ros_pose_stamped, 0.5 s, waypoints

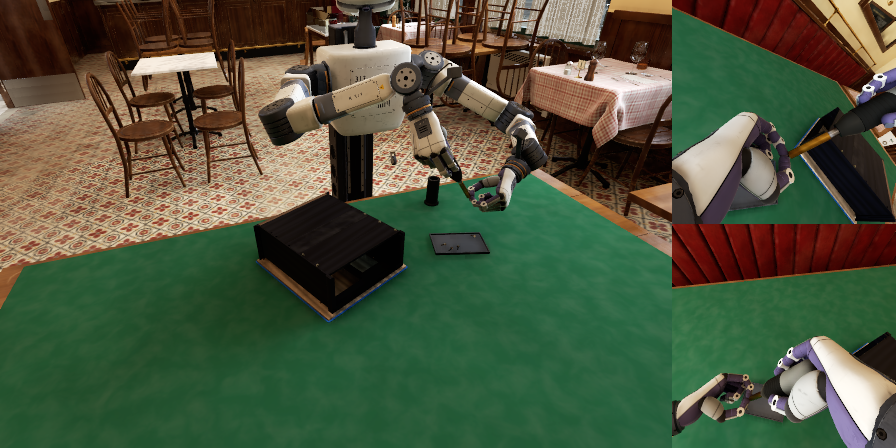R 613 7 1031, -4 59 -81, 86 -39 -33, 26, tips 15 22 124, 24 62 125, 6 64 126, -10 43 56, -22 42 51. L 598 83 908, -31 -89 -34, -94 23 24, 0, tips 18 -39 106, 20 -52 107, 7 -45 65, -10 -42 57, -22 -41 52. Base. Camera 1361 -492 1441, -80 22 -55, 29 96 -4
right_pose: {position: {x: 0.6133, y: 0.0074, z: 1.0311}, orientation: {x: -0.822, y: -0.478, z: -0.136, w: 0.278}}
right_gripper: {position: 0.0255}
right_thumb: {thumb_x: 0.0152, thumb_y: 0.0223, thumb_z: 0.1242}
right_index: {index_x: 0.0241, index_y: 0.0616, index_z: 0.1253}
right_middle: {middle_x: 0.0060, middle_y: 0.0642, middle_z: 0.1256}
right_ring: {ring_x: -0.0097, ring_y: 0.0427, ring_z: 0.0563}
right_little: {little_x: -0.0217, little_y: 0.0417, little_z: 0.0505}
left_pose: {position: {x: 0.5981, y: 0.0826, z: 0.9085}, orientation: {x: 0.558, y: -0.599, z: 0.269, w: 0.508}}
left_gripper: {position: 0.0000}
left_thumb: {thumb_x: 0.0180, thumb_y: -0.0389, thumb_z: 0.1059}
left_index: {index_x: 0.0197, index_y: -0.0517, index_z: 0.1074}
left_middle: {middle_x: 0.0068, middle_y: -0.0449, middle_z: 0.0647}
left_ring: {ring_x: -0.0102, ring_y: -0.0422, ring_z: 0.0574}
left_little: {little_x: -0.0216, little_y: -0.0414, little_z: 0.0522}
base: {forward: 0.0000, left: 0.0000, turn_left: 0.000}

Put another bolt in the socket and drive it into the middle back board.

right_pose: {position: {x: 0.6131, y: 0.0072, z: 1.0320}, orientation: {x: -0.822, y: -0.478, z: -0.136, w: 0.277}}
right_gripper: {position: 0.0107}
right_thumb: {thumb_x: 0.0177, thumb_y: 0.0474, thumb_z: 0.1164}
right_index: {index_x: 0.0221, index_y: 0.0504, index_z: 0.1222}
right_middle: {middle_x: 0.0057, middle_y: 0.0513, middle_z: 0.1205}
right_ring: {ring_x: -0.0098, ring_y: 0.0421, ring_z: 0.0563}
right_little: {little_x: -0.0214, little_y: 0.0417, little_z: 0.0505}
left_pose: {position: {x: 0.5974, y: 0.0844, z: 0.9042}, orientation: {x: 0.558, y: -0.599, z: 0.268, w: 0.508}}
left_thumb: {thumb_x: 0.0190, thumb_y: -0.0409, thumb_z: 0.1049}
left_index: {index_x: 0.0197, index_y: -0.0496, index_z: 0.1063}
left_middle: {middle_x: 0.0068, middle_y: -0.0439, middle_z: 0.0667}
left_ring: {ring_x: -0.0102, ring_y: -0.0421, ring_z: 0.0595}
left_little: {little_x: -0.0211, little_y: -0.0406, little_z: 0.0529}
